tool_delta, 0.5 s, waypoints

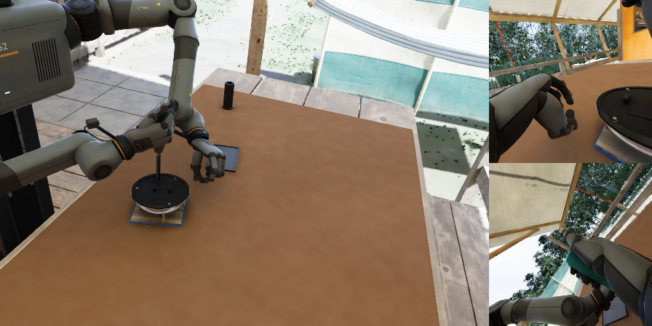R -154 460 924, 24 -29 93, 95 -14 -29, 0, tips 71 93 78, 24 39 90, 6 28 77, -12 28 72. L -42 662 887, 1 76 -65, -74 44 51, 1, tips 17 -34 107, 25 -59 109, 6 -44 75, -13 -40 67. Base. Camera 1478, 6 55 83, 99 -10 0

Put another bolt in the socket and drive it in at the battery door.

R494499497499500501500t495502501i500499492m500501493r500502495 L500500501500500500499t500500500i500500500m500500499r500500499 B500500500
